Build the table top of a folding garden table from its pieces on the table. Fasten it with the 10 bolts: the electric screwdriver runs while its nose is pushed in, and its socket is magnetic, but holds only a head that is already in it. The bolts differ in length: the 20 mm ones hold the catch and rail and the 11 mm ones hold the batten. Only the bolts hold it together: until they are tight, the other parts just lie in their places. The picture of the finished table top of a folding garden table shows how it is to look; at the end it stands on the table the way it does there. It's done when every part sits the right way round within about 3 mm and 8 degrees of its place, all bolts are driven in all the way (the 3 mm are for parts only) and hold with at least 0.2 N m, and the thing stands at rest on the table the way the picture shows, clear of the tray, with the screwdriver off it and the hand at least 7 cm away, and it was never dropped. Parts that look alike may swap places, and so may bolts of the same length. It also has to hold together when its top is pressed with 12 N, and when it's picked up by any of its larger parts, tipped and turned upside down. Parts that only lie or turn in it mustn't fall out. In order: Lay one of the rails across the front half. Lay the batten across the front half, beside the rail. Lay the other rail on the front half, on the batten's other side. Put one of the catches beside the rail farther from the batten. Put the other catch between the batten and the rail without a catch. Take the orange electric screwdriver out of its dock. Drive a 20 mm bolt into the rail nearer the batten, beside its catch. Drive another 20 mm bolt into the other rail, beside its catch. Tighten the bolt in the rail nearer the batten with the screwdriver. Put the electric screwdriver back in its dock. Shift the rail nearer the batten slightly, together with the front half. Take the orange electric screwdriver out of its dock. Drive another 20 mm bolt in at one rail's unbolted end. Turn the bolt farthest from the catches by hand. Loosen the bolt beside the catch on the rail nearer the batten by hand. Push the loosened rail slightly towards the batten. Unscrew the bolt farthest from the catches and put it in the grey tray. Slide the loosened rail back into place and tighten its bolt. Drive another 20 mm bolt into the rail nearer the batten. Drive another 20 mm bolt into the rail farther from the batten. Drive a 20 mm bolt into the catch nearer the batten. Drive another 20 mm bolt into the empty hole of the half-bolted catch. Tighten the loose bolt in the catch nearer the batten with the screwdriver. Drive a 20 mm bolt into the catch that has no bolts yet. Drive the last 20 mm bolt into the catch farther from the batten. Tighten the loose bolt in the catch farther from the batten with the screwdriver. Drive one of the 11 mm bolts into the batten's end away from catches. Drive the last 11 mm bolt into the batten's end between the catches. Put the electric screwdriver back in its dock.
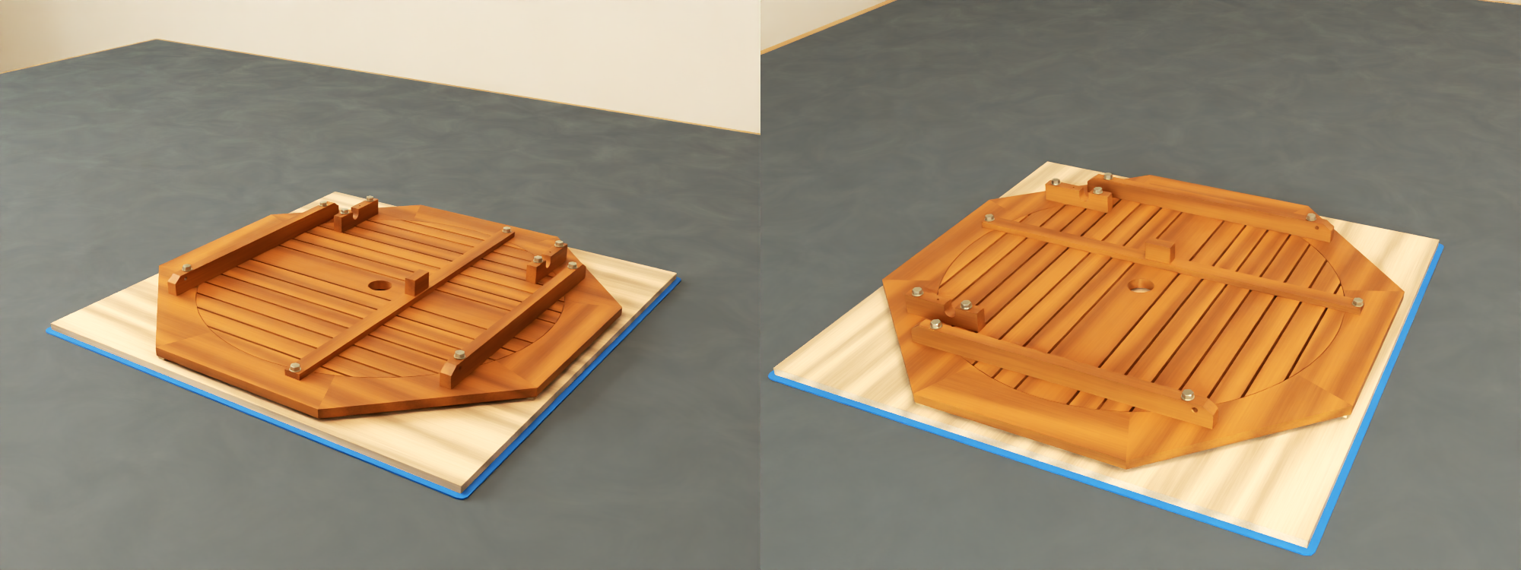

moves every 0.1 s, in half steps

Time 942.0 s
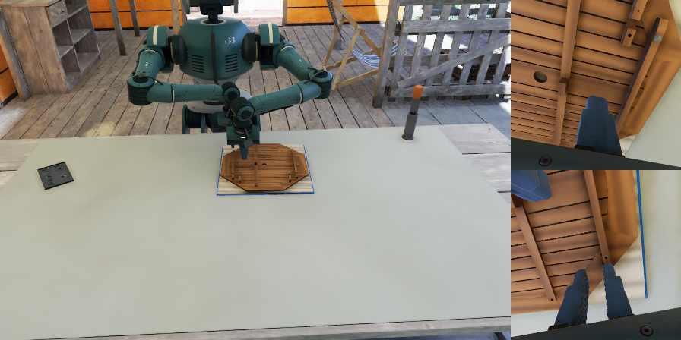C535 R480693572507600499400507496018e404628557 L489691548499597522400500498000e554632573

R496502496496500502500 L496500508506500500500
R492504494490502504500 L491500514512500501500
R490504492488502503500 L487500517516498501500
R486506489488500505500 L485500521520498501500
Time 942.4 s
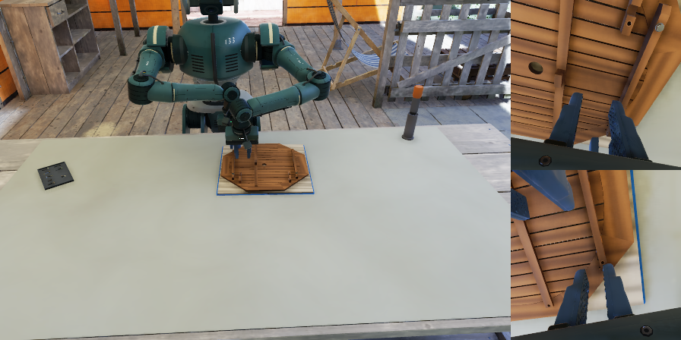C535 R478694571505600494400505496018e404627557 L487691551499595530400499498035e552633572

R486506489488500505500 L483500525524498501500
R492504494490500504500 L483500527524498501500
R496502496494500502500 L483500525522498501500
L485500523522498499500
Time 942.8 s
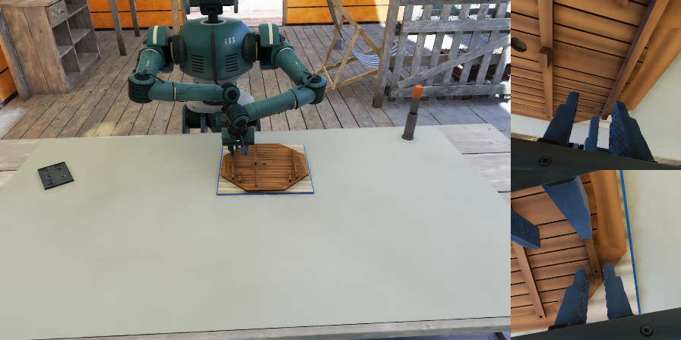C535 R476694569502599486400502496018e405626557 L484691556497589546400499496038e548635570

R500500498 L487498519518498499500
L491498514512500501500
R500500500 L496500508508500500500
hold
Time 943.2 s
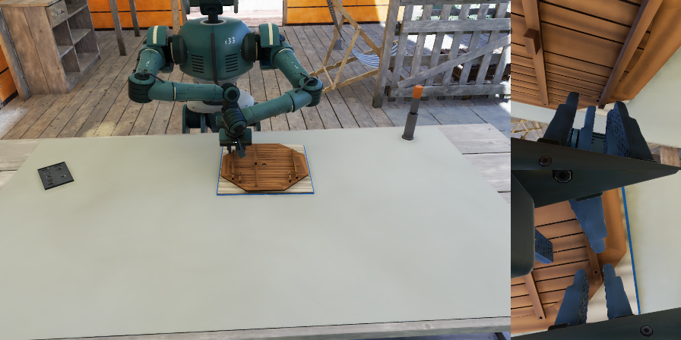C535 R476694569502599486400501496018e405626557 L482691559497583555400500495038e546637570

hold
L500500500
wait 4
R500502500 L500502502
R500504500498502502500 L500506504
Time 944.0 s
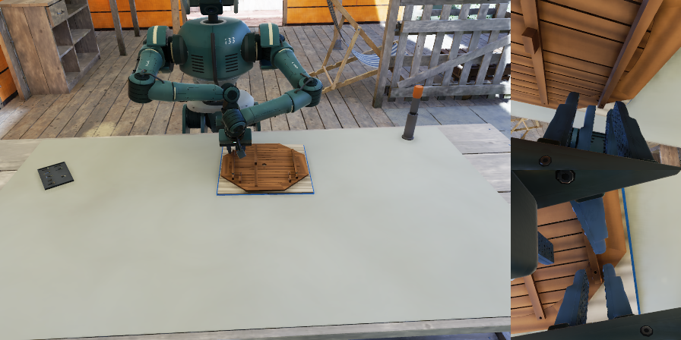C535 R476695569502599486400501496018e405626557 L481691560497583556400500495038e545637570

R500504500 L500508506
R500504500 L500508506
L498508506
L498508506
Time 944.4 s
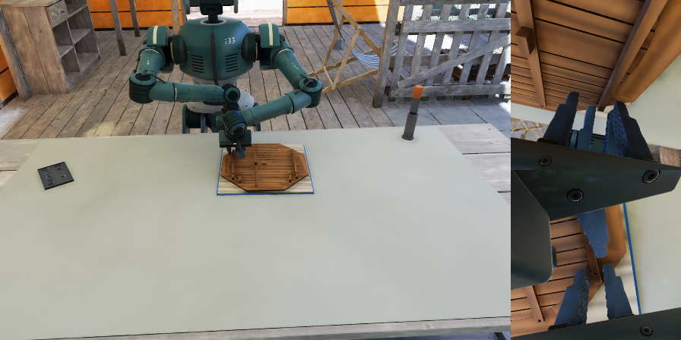C535 R476695569501599485400501497018e405626557 L481693561497583556400500495038e546638570

L500506504
hold
hold
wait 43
R500502500
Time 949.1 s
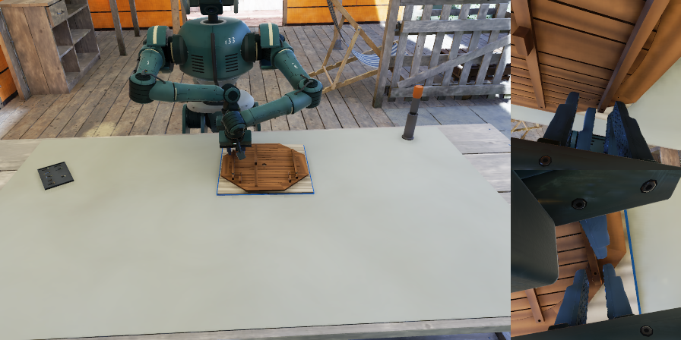C535 R476695569501599485400501497018e405626557 L481693561497583556400500495038e546638570

L500502500
R500504500 L500504500500500502500
R502506500 L500506500
R502508500 L500508500
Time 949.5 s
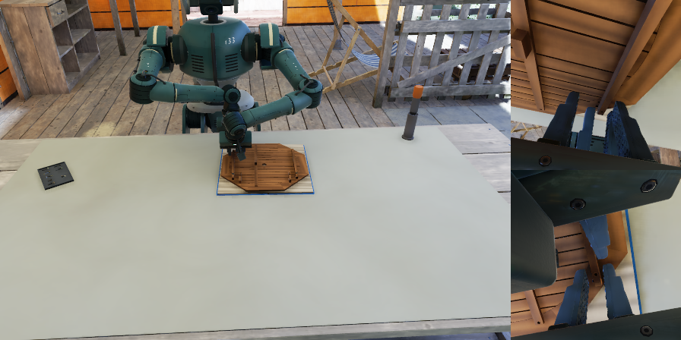C535 R476696569501599485400501497018e405627557 L481694561497583556400499495038e546639570

R500508500500498500500 L500510500
R500508500 L500510500500500502500
R500508500 L500508500
R500506502 L502506500
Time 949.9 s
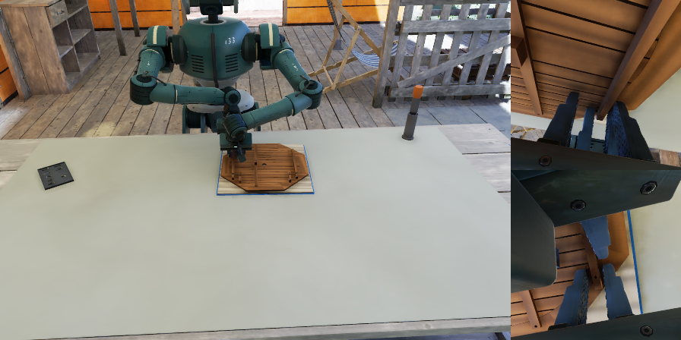C535 R476698569501599485400501496018e406628557 L481696561496583556400498495038e546640571

L500506500
R500502500
hold
hold
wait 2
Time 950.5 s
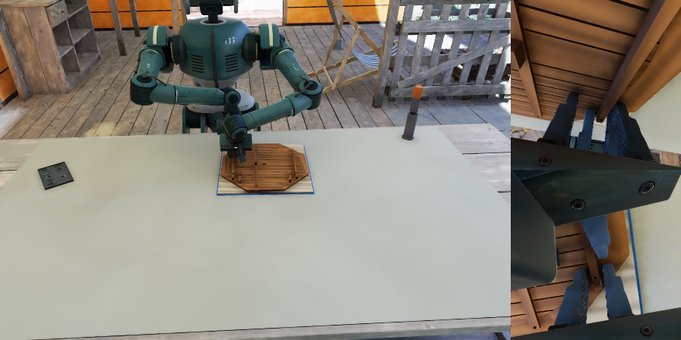C535 R476699569501599485400501496018e406628557 L481697561496583556400498495038e546640571

Re502490498
hold
hold
hold
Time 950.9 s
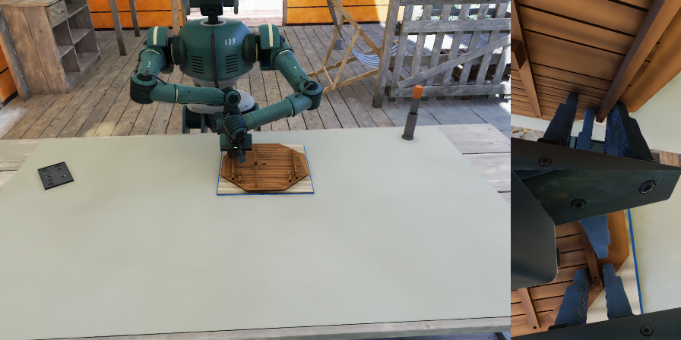C535 R476698569501599485400501496018e406627557 L481697561496583555400498495038e546641571

hold
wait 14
L500504500
L500510500
L500514500
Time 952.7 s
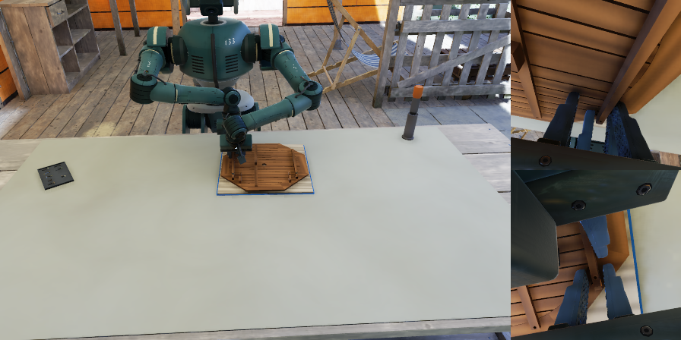C535 R476698569501599485400501496018e406627557 L481697561496583556400498495038e546641571

L500518500
L500524500
L502528500
L502532500
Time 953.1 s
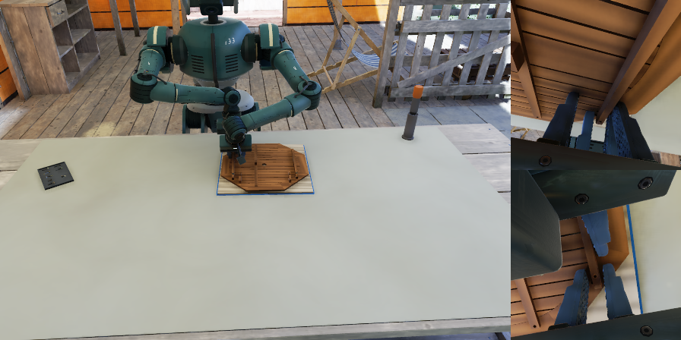C535 R476698569501599485400501496018e406627557 L481697561497583556400499495038e545641571

L502534500
hold
hold
hold
hold
hold
hold
hold
hold
hold
L502536500
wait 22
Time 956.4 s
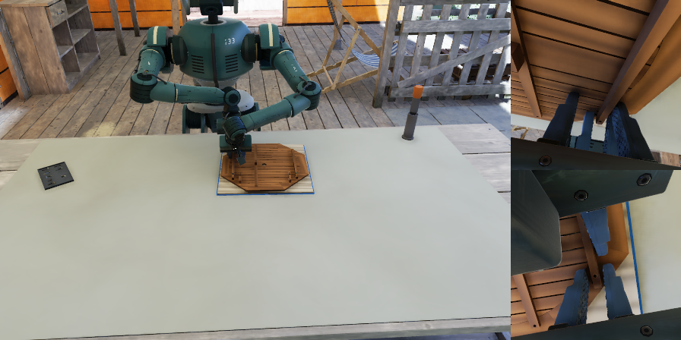C535 R476698569501599485400501496018e406627557 L481697561497582557400499495038e545641570

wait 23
L502536500496500504485
hold
L500536500496500506500
L504536500498500506500
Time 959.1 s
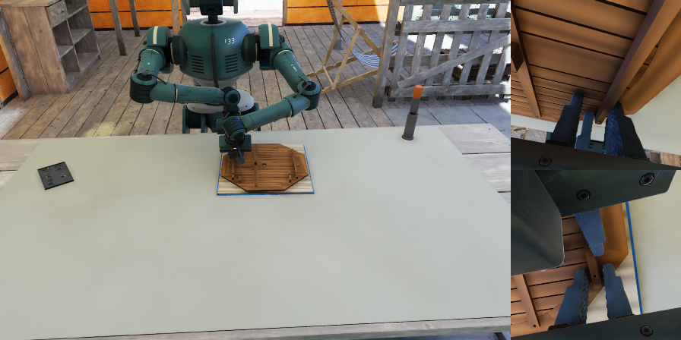C535 R476698569501599485400501496018e406627557 L481697561497583556400499496029e545641570

L506536500498498508500
hold
L506534500498500508504
hold
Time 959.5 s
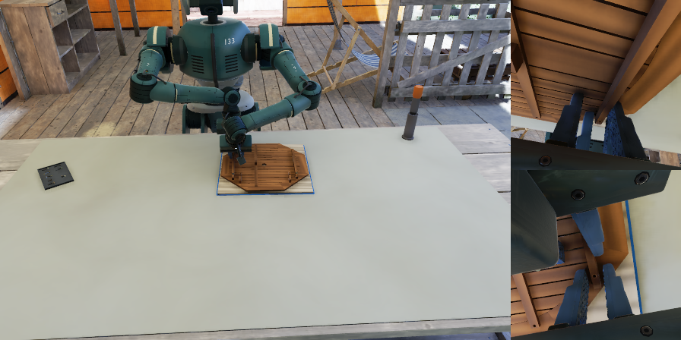C535 R476698569501599485400501496018e406627557 L481697561495582557400498495029e545641571

L506536500498500508500
hold
hold
hold
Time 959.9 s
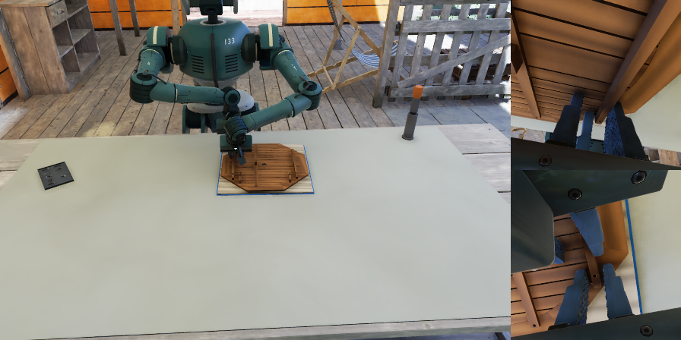C535 R476698569501599485400501496018e406627557 L481697561495582557400497495029e546641571

hold
hold
hold
hold
hold
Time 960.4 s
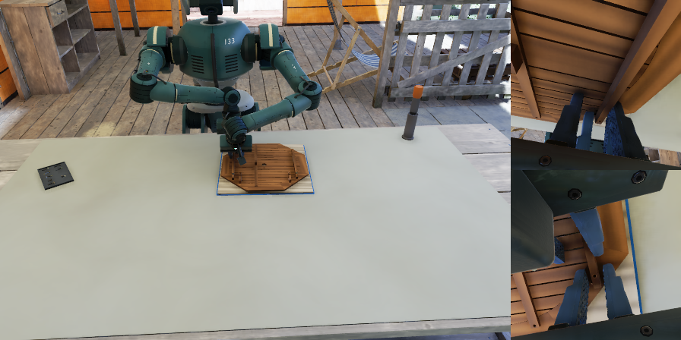C535 R476698569501599485400501496018e406627557 L481697561495582557400497495029e546641571

Le511524515
hold
hold
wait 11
R500502496
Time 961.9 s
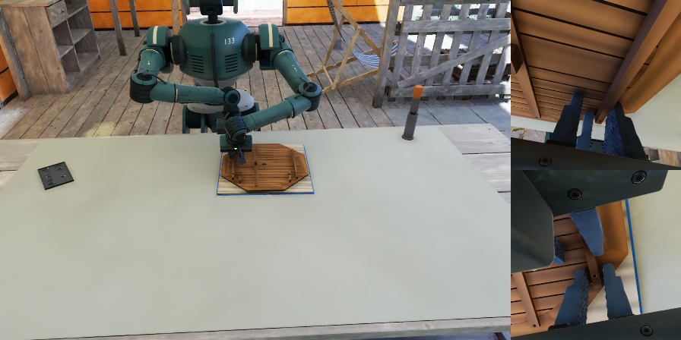C535 R476698569501599485400501496018e406627557 L481697561495582557400497495029e546642571

R500502494
hold
R502502496502500500482
hold
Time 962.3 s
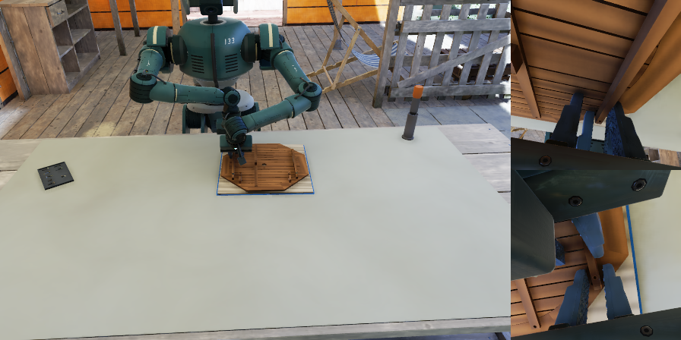C535 R476698569501599486400501496013e406627557 L481697561495582557400497495029e546642571

hold
hold
hold
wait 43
R502498498
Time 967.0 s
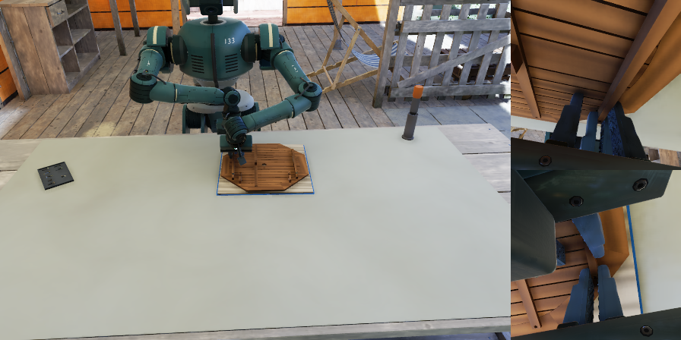C535 R476698569501599486400501496007e406627557 L481697561494582557400497495029e546643571

R506492498500500500500
R508488498
hold
hold
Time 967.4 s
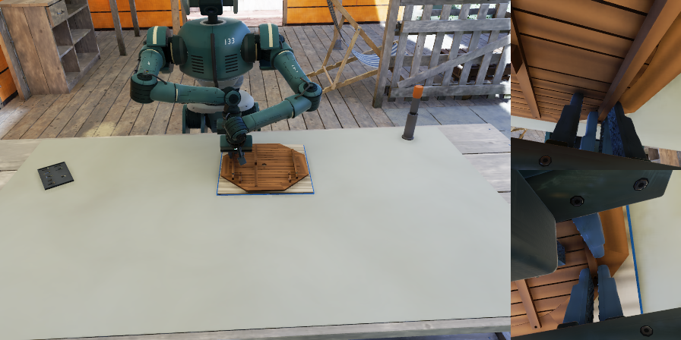C535 R476698569501599486400500496007e406627557 L481697561494582557400496495029e546643571

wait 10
R508486498
R508484498
hold
hold
L508536500
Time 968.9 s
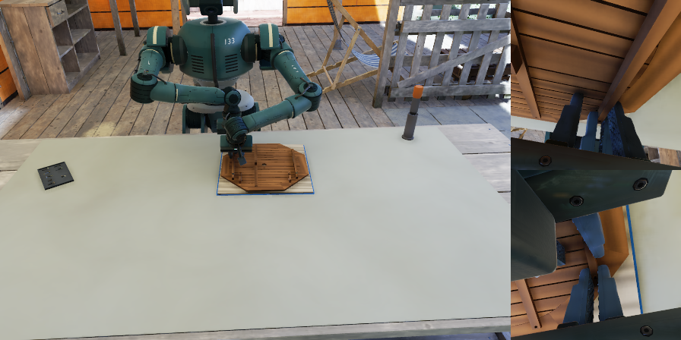C535 R476698569501599486400500496007e406627557 L481697561494582557400496495029e546643571

hold
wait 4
L508536500496500504490
hold
L510536500496500506500
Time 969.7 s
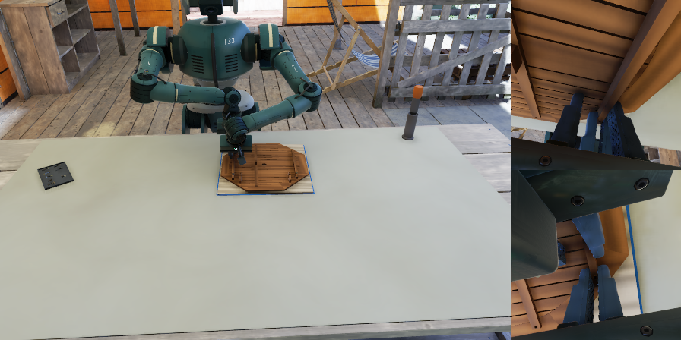C535 R476698569501599486400500496007e406627557 L481697561494582557400496495026e546642571

L514536503
L516536503496500506500
L518536503496500506500
hold
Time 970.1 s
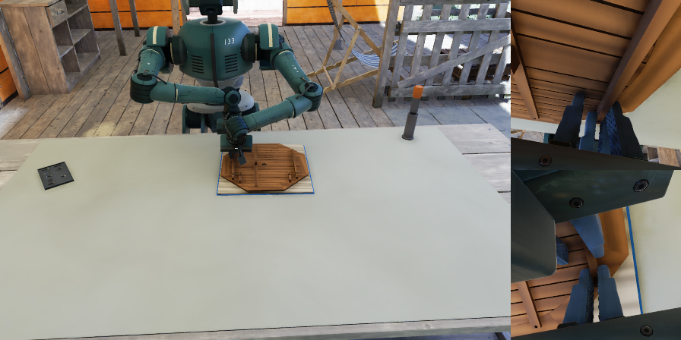C535 R476698569501599486400500496007e406627557 L481697561492582556400494495026e547643572

hold
hold
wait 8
R510484498
R514482499
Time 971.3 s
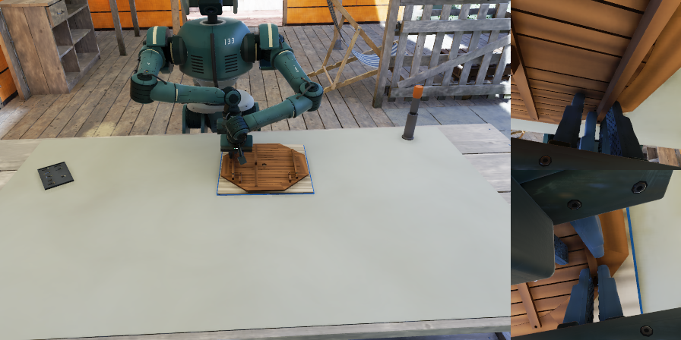C535 R476698569500599486400500496007e407627557 L481697561492583556400494495026e547643572

R514482499498498496500
hold
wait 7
L520536503498500504500
L520538503
